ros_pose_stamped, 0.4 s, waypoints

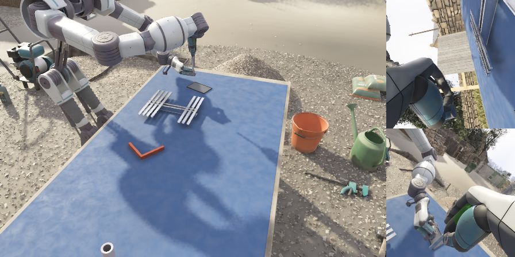R 749 87 344, -5 20 -98, -34 92 20, 20, tips 21 37 153, 34 76 154, 8 79 154. L 740 193 154, 92 25 -30, -34 90 -27, 0, tips 24 -50 133, 28 -65 135, 9 -54 84. Base. Camera 1231 -1426 968, -24 77 -59, 95 31 2
right_pose: {position: {x: 0.7489, y: 0.0867, z: 0.3444}, orientation: {x: 0.176, y: -0.979, z: -0.102, w: 0.009}}
right_gripper: {position: 0.0205}
right_thumb: {thumb_x: 0.0211, thumb_y: 0.0367, thumb_z: 0.1534}
right_index: {index_x: 0.0338, index_y: 0.0762, index_z: 0.1544}
right_middle: {middle_x: 0.0085, middle_y: 0.0788, middle_z: 0.1541}
left_pose: {position: {x: 0.7396, y: 0.1926, z: 0.1538}, orientation: {x: -0.223, y: 0.774, z: -0.007, w: 0.593}}
left_gripper: {position: 0.0000}
left_thumb: {thumb_x: 0.0240, thumb_y: -0.0500, thumb_z: 0.1330}
left_index: {index_x: 0.0278, index_y: -0.0652, index_z: 0.1349}
left_middle: {middle_x: 0.0086, middle_y: -0.0543, middle_z: 0.0843}
base: {forward: 0.0000, left: 0.0000, turn_left: 0.000}

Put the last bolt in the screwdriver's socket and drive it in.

right_pose: {position: {x: 0.7432, y: 0.1666, z: 0.3344}, orientation: {x: 0.242, y: -0.965, z: -0.101, w: 0.013}}
right_gripper: {position: 0.0055}
right_thumb: {thumb_x: 0.0231, thumb_y: 0.0637, thumb_z: 0.1444}
right_index: {index_x: 0.0316, index_y: 0.0643, index_z: 0.1505}
right_middle: {middle_x: 0.0081, middle_y: 0.0648, middle_z: 0.1480}
left_pose: {position: {x: 0.7427, y: 0.1913, z: 0.1609}, orientation: {x: -0.211, y: 0.740, z: -0.004, w: 0.639}}
left_thumb: {thumb_x: 0.0244, thumb_y: -0.0517, thumb_z: 0.1324}
left_index: {index_x: 0.0287, index_y: -0.0632, index_z: 0.1336}
left_middle: {middle_x: 0.0085, middle_y: -0.0543, middle_z: 0.0850}
